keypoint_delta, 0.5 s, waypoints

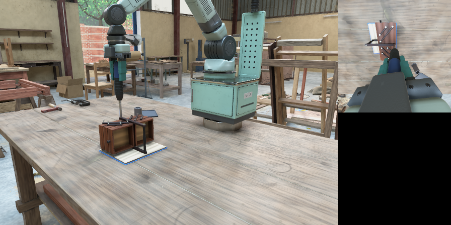R -195 112 953, 0 100 0, -83 0 56, 31. Camera 389, 0 26 97, 100 1 0

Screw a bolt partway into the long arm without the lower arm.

R499498501476499516527499482
